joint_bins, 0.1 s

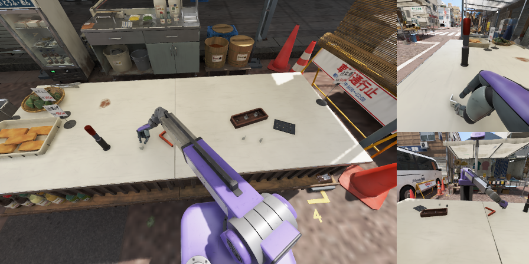R joints -28 73 267 51 -74 -50, 592 475 809, -55 16 -82, 27 96 1, 1, tips 15 33 122, 16 63 122, 7 36 87, -8 31 78, -18 32 71. Torso joints 683. Base. Head -5 54. Camera 29 166 1653, 58 -5 -81, -9 -100 0

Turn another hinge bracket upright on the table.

128 128 128 128 128 128 2 128 128 128 128 128 128 128 128 128 128 128 128 128 128 128 128 128 128 128 128 128
